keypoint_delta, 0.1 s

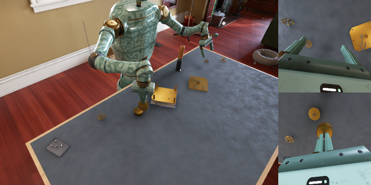R 22 677 674, 0 100 1, 97 0 -22, 5. L 559 711 1258, 36 91 -20, -71 13 -69, 110. Base. Camera 866, 0 68 74, 100 0 0

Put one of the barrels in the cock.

R500499500506500500495500502 L500500501500500499501500499 B500514499
